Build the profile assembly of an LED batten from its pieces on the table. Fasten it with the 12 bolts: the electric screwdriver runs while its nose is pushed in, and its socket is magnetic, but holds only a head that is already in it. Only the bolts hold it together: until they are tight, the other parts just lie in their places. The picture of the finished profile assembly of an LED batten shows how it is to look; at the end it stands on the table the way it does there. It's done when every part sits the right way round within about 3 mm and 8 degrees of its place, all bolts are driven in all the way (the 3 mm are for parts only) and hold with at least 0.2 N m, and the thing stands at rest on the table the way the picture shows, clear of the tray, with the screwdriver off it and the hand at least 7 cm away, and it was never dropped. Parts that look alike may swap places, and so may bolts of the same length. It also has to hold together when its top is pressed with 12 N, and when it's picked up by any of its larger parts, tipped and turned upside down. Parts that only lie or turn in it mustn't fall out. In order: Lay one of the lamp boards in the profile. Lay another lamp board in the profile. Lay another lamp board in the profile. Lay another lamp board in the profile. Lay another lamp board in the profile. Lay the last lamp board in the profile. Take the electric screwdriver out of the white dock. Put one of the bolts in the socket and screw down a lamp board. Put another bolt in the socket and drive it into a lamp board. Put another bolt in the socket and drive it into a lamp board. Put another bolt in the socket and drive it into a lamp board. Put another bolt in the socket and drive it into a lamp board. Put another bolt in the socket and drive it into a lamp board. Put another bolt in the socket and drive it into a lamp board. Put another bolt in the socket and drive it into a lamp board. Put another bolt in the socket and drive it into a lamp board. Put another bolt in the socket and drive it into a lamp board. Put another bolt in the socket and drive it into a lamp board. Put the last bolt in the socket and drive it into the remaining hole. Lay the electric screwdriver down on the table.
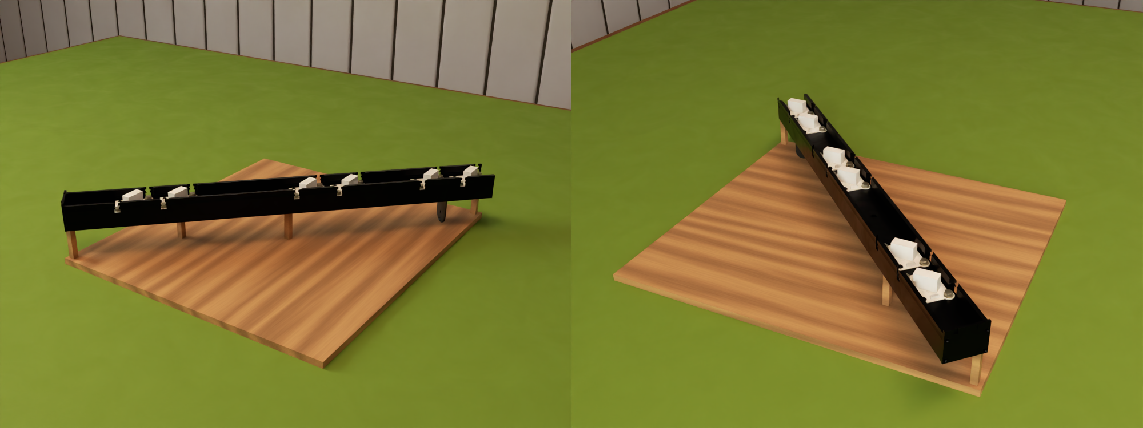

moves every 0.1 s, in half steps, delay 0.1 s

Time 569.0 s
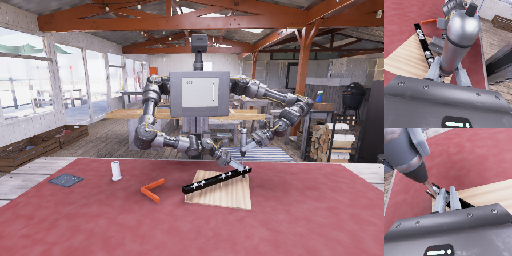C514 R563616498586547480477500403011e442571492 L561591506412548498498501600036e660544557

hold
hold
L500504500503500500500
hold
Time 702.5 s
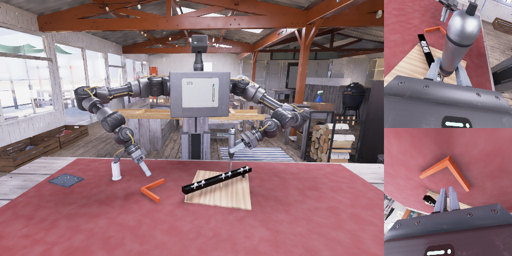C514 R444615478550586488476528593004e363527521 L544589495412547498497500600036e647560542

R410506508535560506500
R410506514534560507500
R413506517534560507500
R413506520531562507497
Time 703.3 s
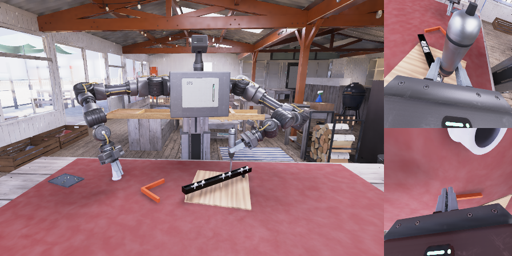C514 R406617485533594492561485577004e355523537 L544589495412548498497500600036e647560542

R414506518524564508500
R411506521522566510500
R411504521521566511500
R411504521519566509500
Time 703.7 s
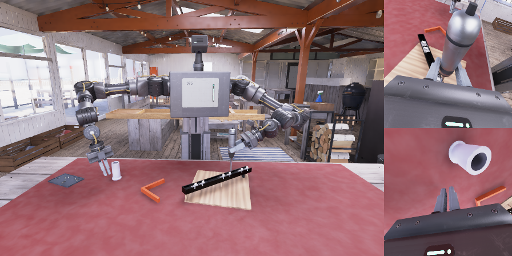C514 R391618488525597494587481545007e353521543 L544589495412548498497500600036e647560542

R413504520517566509500
R414506521515564511500
R413506523514566512500
R410506522514568512500
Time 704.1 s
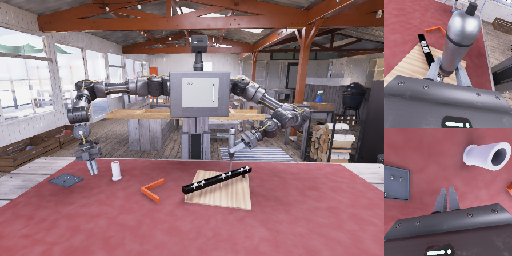C514 R373619492516599496599484500007e352520548 L544589495412548498497500600036e647560542

R408506521511568512500
R410506520509566513500
R413506520508566512500
R424506517505562512500
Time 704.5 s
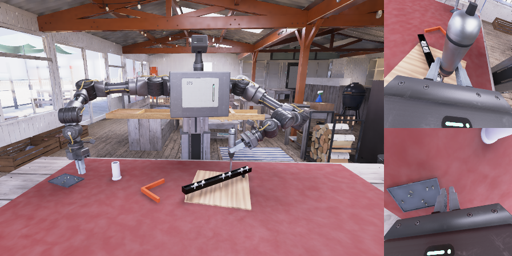C514 R355621497507600499588494454007e351520550 L544589495412548498497500600036e647560542

R436510515504554510500
R458522511502532509500
R478530506
R494524503
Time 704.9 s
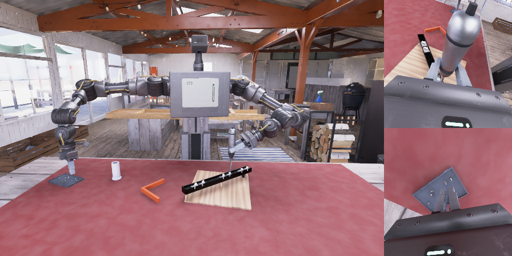C514 R344624499501600500570500429007e352521549 L544589495412548498497500600036e647560542

R499510501500500500500
hold
hold
hold
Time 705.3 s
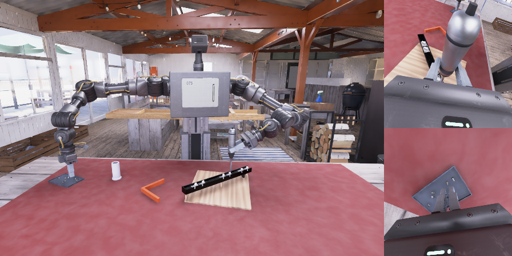C514 R343626500500600500570500428007e352521549 L544589495412548498497500600036e647560542

hold
hold
hold
hold
hold
R500500500
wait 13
R500502500
R500506500
R500510500
R500510500
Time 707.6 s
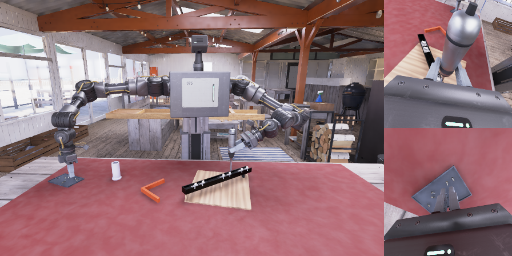C514 R343627499500600500570500429007e352521548 L544589495412548498497500600036e647560542

R500510500
R500510500
R500510500
R500508500
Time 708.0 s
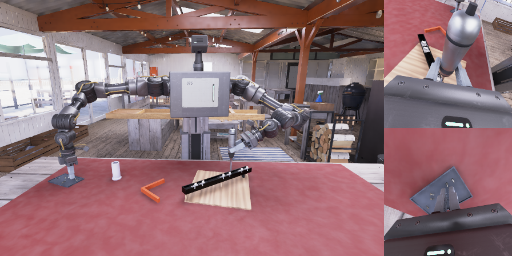C514 R344629499500600500570500429007e352522547 L544589495412548498497500600036e647560542

R500508500
R501508501
R501506501
R500504500
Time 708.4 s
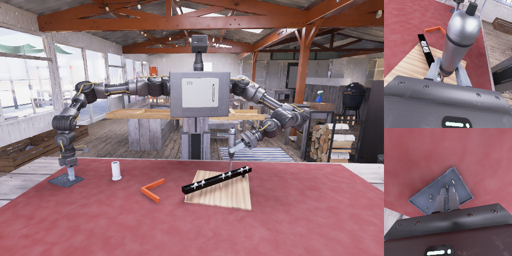C514 R344631499500600500570500428007e352523547 L544589495412548498497500600036e647560542

R500504500
hold
R500504500
hold
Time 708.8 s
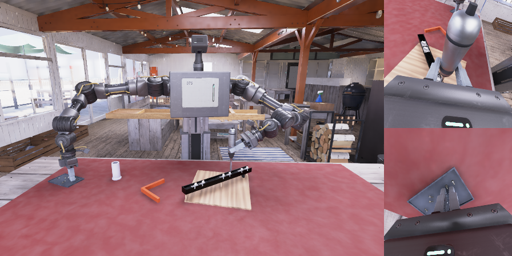C514 R344631499500600500570500429007e353523546 L544589495412548498497500600036e647560542

R500504500
R499504501
hold
R500500500
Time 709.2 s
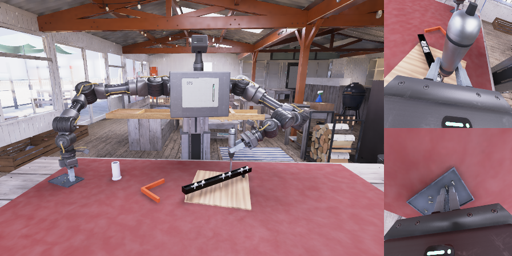C514 R344632499500600500570500429007e353523546 L544589495412547498497500600036e647560542

hold
hold
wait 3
R499500501500500500493
hold
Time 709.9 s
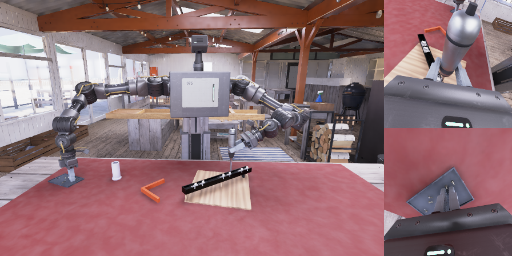C514 R344632499500600500570500429007e353523546 L544589495412548498497500600036e647560542

hold
hold
R501500501
hold
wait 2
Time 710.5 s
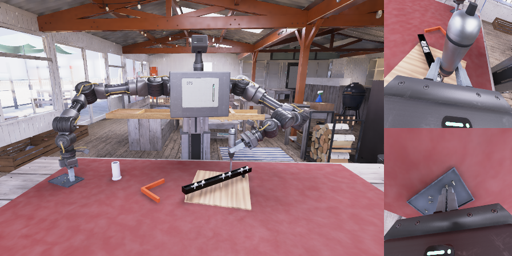C514 R344632499500600500570500429002e353523546 L544589495412548498497500600036e647560542

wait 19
R504498502499494499500 L500494500
R510494505497488497500 L500490500
R517488509497478494500 L501488501
R524482511498466491500 L501486501
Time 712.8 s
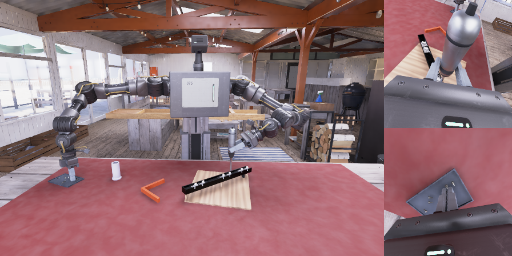C514 R345631500502600499574498432002e352522548 L544588495412548498497499600036e647560542

R530478516495454488500 L501484501
R539474519494444487500 L500482500
R544472522491438487500 L497480503
R547470522489434485500 L494476503
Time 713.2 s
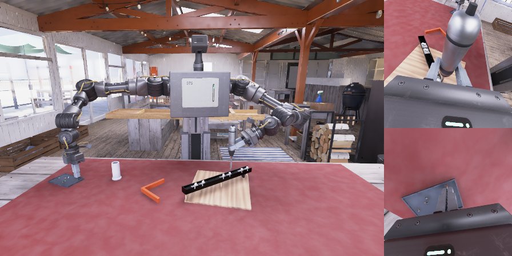C514 R351627503510600498591490461002e351519554 L544585495412548498497500600036e647558541

R546468523487436485500 L487476504
R546468523487436485500 L478476506
R545468526484436485500 L470482508
R545468526482436486500 L466486510
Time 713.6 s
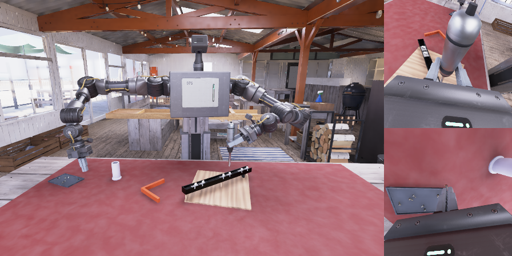C514 R361621507521598495598480505002e350515561 L541581496412548498497500600036e646558539

R546468523478436488500 L460492512
R547470522478436488500e500488538 L458492514
R546470523476438489500 L458494514e476514479
R546468523475438487500e501488537 L460494512
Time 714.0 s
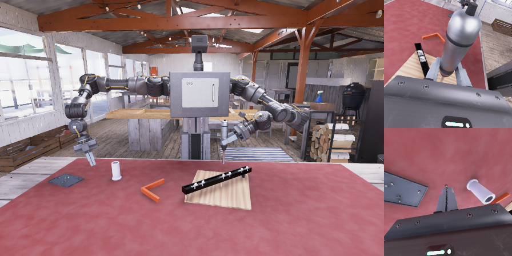C514 R370615512531595493584476550002e350511569 L533580498412548498497500600036e642562534

R544466522472440487500 L457492512e473504482
R547472522471440489500e501494537 L457498515
R544466522469440490500 L458492511
R546470523467442490500 L460498512
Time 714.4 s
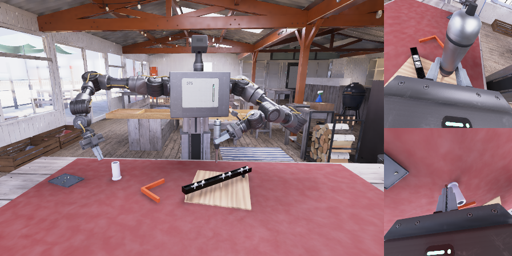C514 R379608516542590490554484583002e350508576 L524579500412548498497500600036e636564530

R546468523465442491500 L460494512
R547470522465444491500 L460494512
R547472519464444493500 L458492514
R546476518462446491500e504496526 L458494514
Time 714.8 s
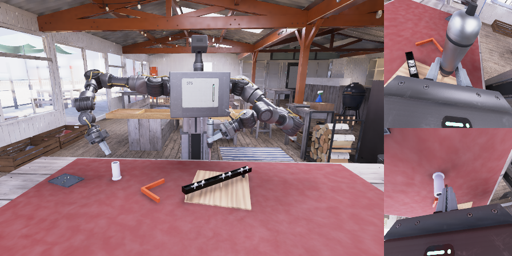C514 R388602521551585488516504599002e351505582 L516578502412548498497500600036e630566525

R546482515459446491500 L458494514
R549486512458448492500 L460494512
R550490511456448494500 L460494512
R551492508455450492500 L458494511
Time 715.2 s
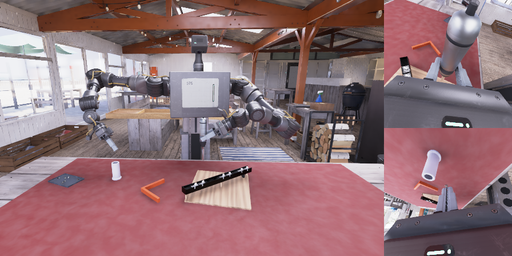C514 R398599524560578485481532593002e352505585 L508577505412548498497500600036e622568521

R551496505454452493500 L458494511
R552500504451452493500 L457494512
R554506503451454493500 L458494514
R552510501451456493500 L460494512
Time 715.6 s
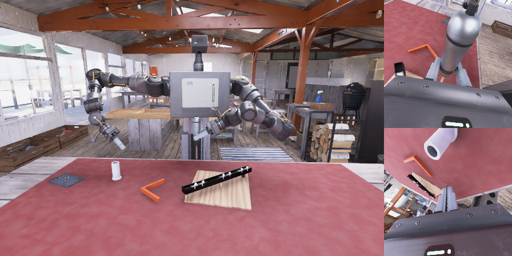C514 R408598525569570483455560566002e351506583 L499577507412548498497500600036e614570516

R554514497448456496500e495524477 L460494512
R554516497448458496500 L458494514e456502481
R555516496446460497500e493526466 L458494514
R554516494445462496500 L457492512
